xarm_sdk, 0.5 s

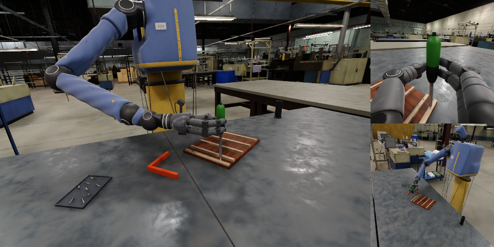R 813 -5 171, 49 87 -3, 87 -49 -2, 21, tips 0 -22 176, 15 21 178, -15 22 177. Base. Camera 1343 -292 374, -91 27 -31, 30 95 -6
arm.set_servo_cartesian([813.2, -4.7, 171.2, -147.5, -88.0, 28.1])
arm.set_gripper_position(117)
arm.move_thumb(0.0, -22.1, 176.0)
arm.move_index(15.2, 21.0, 177.8)
arm.move_middle(-15.2, 21.7, 177.2)
base.move(0.0, 0.0, 0.0)

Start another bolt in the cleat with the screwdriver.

arm.set_servo_cartesian([813.1, -4.7, 169.9, -149.3, -88.2, 29.9])
arm.set_gripper_position(34)
arm.move_thumb(0.0, 3.4, 164.9)
arm.move_index(15.2, 1.0, 170.9)
arm.move_middle(-15.2, 2.0, 169.4)
